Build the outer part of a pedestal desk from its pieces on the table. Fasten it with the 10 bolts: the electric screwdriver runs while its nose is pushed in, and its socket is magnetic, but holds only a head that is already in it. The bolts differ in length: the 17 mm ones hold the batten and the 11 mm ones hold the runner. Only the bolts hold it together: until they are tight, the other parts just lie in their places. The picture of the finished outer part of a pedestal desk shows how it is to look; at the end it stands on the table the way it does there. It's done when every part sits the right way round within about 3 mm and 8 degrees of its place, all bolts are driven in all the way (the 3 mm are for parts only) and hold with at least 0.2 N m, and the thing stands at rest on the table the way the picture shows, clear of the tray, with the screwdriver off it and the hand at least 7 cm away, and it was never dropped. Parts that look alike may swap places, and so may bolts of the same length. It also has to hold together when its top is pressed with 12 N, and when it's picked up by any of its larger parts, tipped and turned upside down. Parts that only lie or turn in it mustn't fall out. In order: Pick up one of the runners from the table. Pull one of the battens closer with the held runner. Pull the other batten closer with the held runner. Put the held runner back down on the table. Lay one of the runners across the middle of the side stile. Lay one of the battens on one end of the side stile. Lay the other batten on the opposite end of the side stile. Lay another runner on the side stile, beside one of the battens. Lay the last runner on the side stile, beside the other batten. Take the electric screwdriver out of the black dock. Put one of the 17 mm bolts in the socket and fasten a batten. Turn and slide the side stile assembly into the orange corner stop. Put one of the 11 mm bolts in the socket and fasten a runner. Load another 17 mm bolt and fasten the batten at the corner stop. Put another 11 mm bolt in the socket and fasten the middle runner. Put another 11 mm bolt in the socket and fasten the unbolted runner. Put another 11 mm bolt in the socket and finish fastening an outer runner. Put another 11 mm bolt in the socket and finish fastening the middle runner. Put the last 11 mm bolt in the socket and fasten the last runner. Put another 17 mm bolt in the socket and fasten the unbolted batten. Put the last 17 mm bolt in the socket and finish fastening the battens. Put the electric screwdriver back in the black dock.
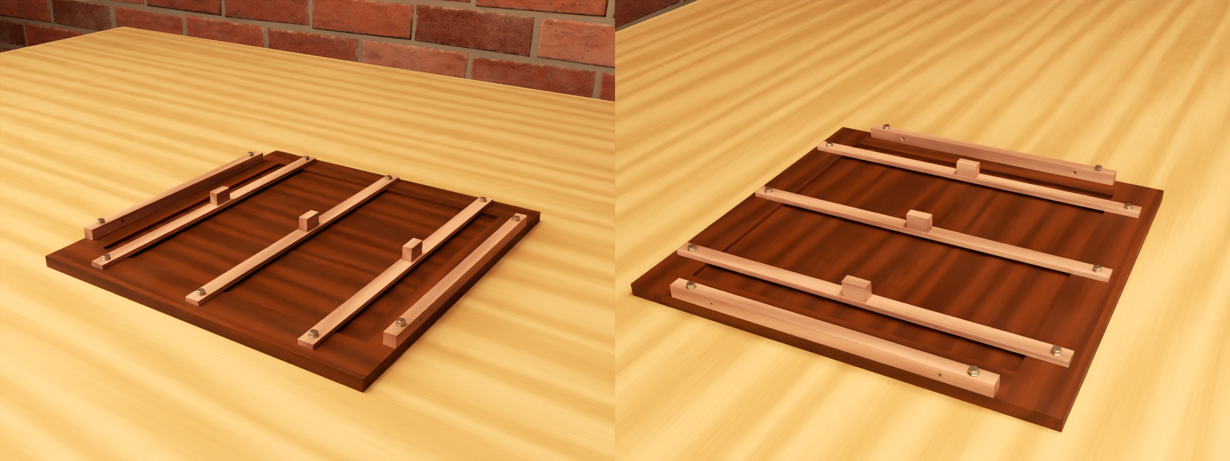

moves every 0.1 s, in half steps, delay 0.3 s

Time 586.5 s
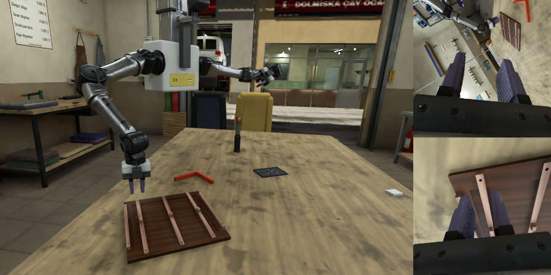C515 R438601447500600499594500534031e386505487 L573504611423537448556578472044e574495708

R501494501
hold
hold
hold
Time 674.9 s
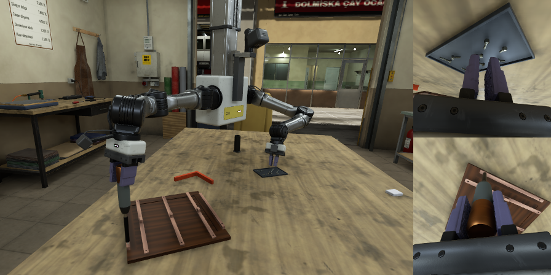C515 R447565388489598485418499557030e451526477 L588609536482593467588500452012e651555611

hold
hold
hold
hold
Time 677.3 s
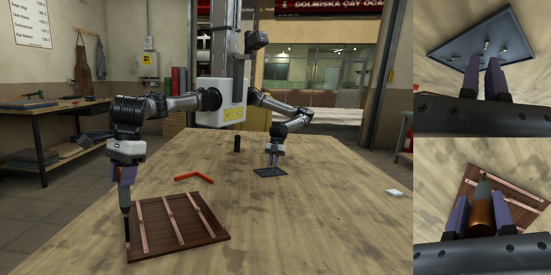C515 R447565388489598485418500557030e451527477 L588609537482593467588500452012e652555611

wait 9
R500502500
R500506500
R500508500
R500508500
R499508501
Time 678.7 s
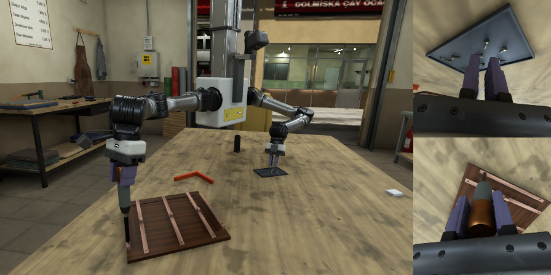C515 R447565388489598485418500557030e450527477 L588609536482593467588500452012e652555611

hold
hold
R500506500
hold
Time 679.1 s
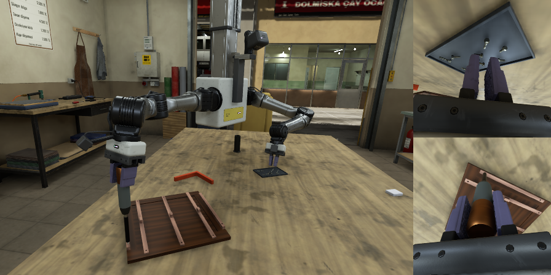C515 R447566388489598485418500557030e450528477 L588609536482593467588500452012e652555611

hold
hold
hold
R500508500
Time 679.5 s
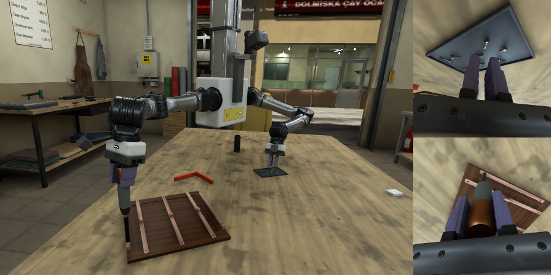C515 R447566388489598485418500557030e450528477 L588609536482593467588500452012e652555611

hold
R500506500
hold
hold
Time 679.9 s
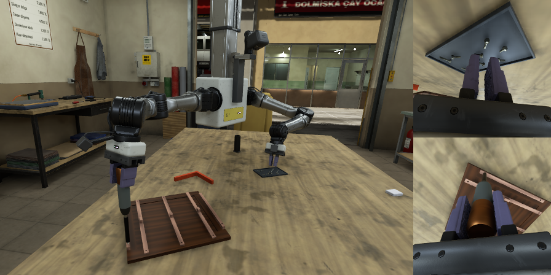C515 R447566388489598485418500557030e450528477 L588609536482593467588500452012e652555611

hold
hold
hold
hold
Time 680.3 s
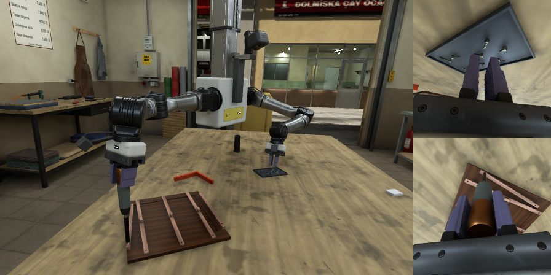C515 R447566388489598485418500557030e450528477 L588609536482593467588500452012e652555611

Re499518501
R500506500
hold
hold
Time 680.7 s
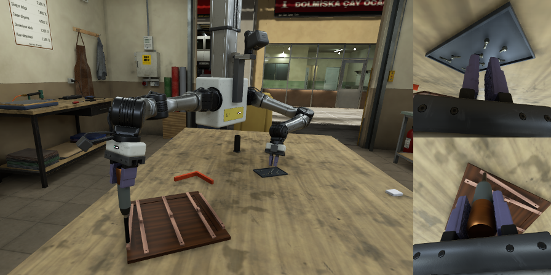C515 R447566388489598485418500557030e450528477 L588609536482593467588500452012e652555611

R500506500
hold
hold
R500506500
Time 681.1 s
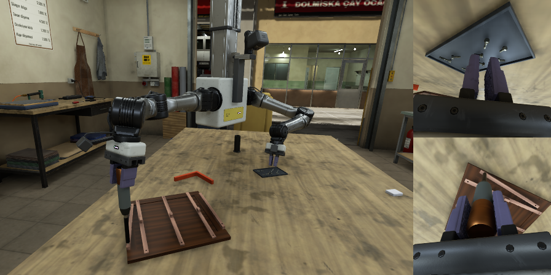C515 R447566388489598485418500557030e450528477 L588609536482593467588500452012e652555611

hold
hold
R499506501
hold
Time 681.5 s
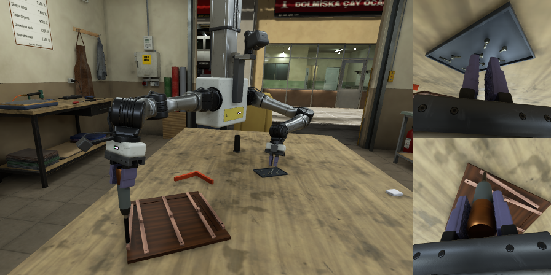C515 R447567388489598485418500557030e450528477 L588609536482593467588500452012e652555611

R500508500
hold
R500506500
hold
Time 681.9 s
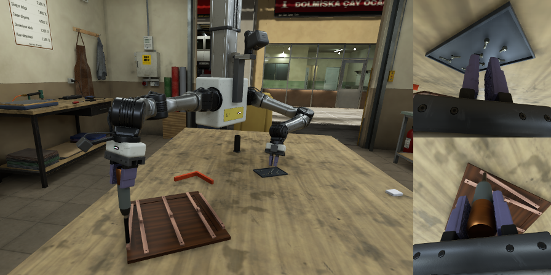C515 R447567388489598485418500557030e450528477 L588609536482593467588500452012e652555611

hold
R500508500
hold
hold
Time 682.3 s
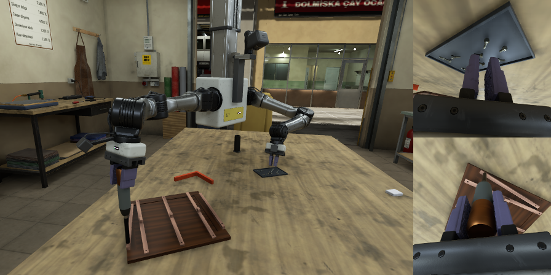C515 R447567388489598485418500557030e450528477 L588609536482593467588500452012e652555611

hold
hold
hold
hold
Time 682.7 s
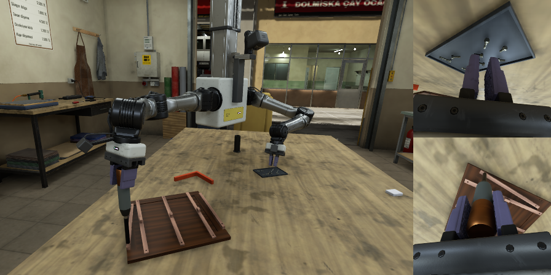C515 R447567388489598485418500557030e450528477 L588609536482593467588500452012e652555611

hold
R499508501
hold
hold
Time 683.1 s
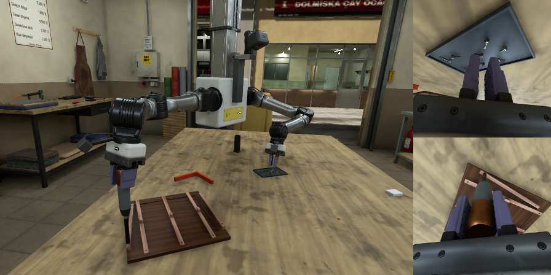C515 R447567388489598485418500557030e450528477 L588609536482593467588500452012e652555611

R500506500
hold
hold
R500508500
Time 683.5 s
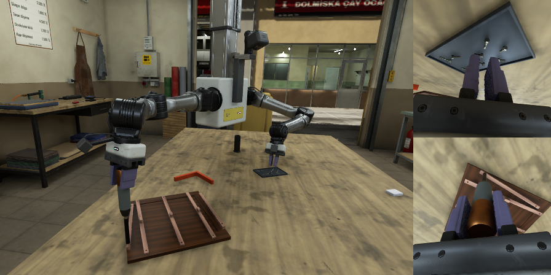C515 R447567388489598485418500557030e450528477 L588609536482593467588500452012e652555611

hold
hold
L501502501
L501506501
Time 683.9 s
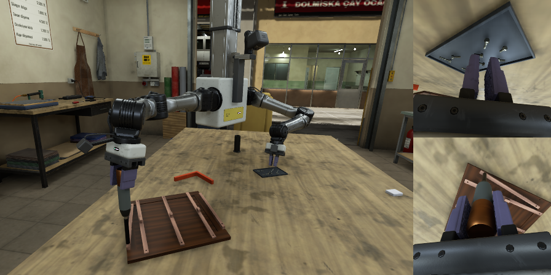C515 R447568388489598485418500557030e450528477 L588609536482593467588500452012e652555611

L501508501500498500500
L500510500
L500510500500498500500
R500508500 L501510501500498500500
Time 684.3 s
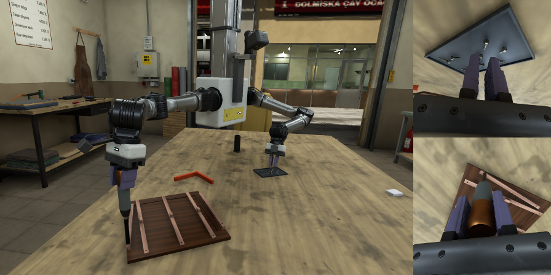C515 R447568388489598485418500557030e450528477 L588610536482593467588500452012e651556611

L501510501500498500500
L501512501500498500500
R499506501 L500510500500498500500
L499508501
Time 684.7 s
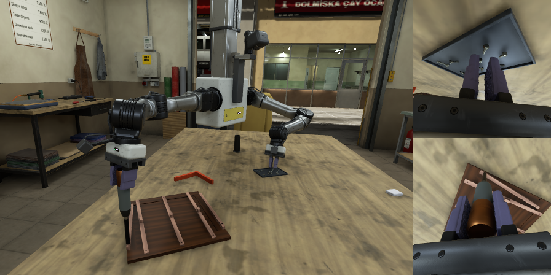C515 R447568388489598485417499556030e450528477 L588612536483593466589500454012e651557611

L499506501
R500508500 L500506503
L501506501
L501508501
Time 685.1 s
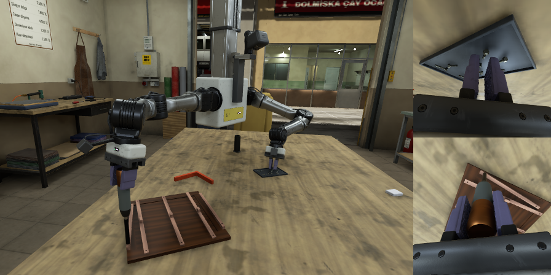C515 R447568388489598485418500557030e450528477 L588614536483593466589500454012e651559611

L501508501
L501500501
hold
hold
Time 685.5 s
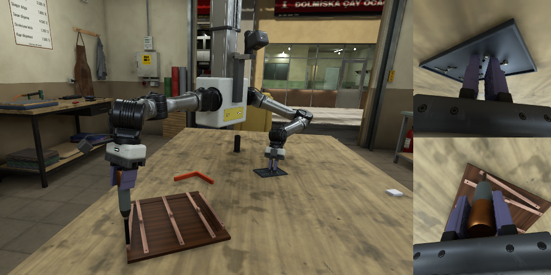C515 R447568388489598485418499557030e450528477 L588614536483592466589500454012e650559611

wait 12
L501502501
L501502501500500500488
hold
hold
hold
hold
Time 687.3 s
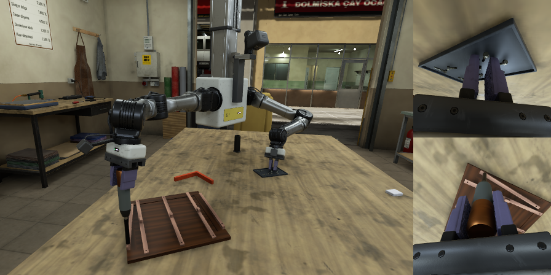C515 R447568388489598485418500557030e450528477 L588614536483593466589500454012e650559611

hold
hold
hold
hold
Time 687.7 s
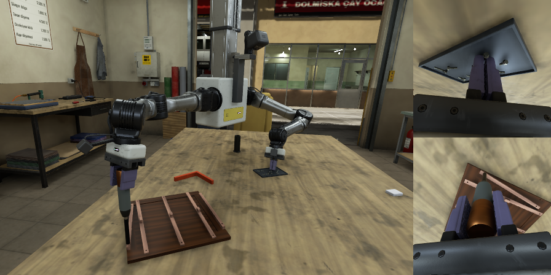C515 R447568388489598485418500557030e450528477 L588614536483593466589500454002e650559611

hold
hold
hold
hold
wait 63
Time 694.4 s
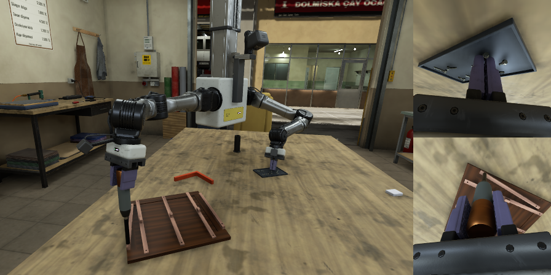C515 R447568388489598485418500557030e450528477 L588614536483592466589499454001e650559611

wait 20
L500502503500500500514
L500502503500500500509
hold
hold
hold
hold
hold
hold
hold
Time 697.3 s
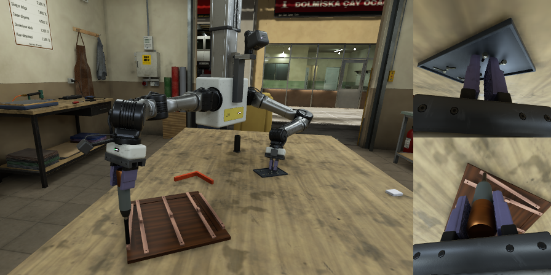C515 R447568388489598485418499557030e450528477 L588614536483593466589499454010e650559611

hold
L500500503
L502492507
L504480511
L508466515
L509460516
